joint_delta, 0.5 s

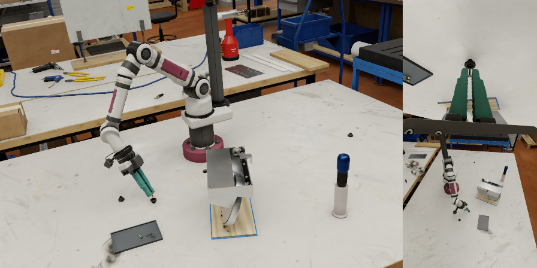R joints 68 44 105 20 56 -156, 230 -289 45, 33 33 -89, -71 71 0, 6. Camera 1382 -471 818, -85 29 -45, 37 92 -10

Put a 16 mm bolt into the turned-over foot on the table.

R500509499506493497494
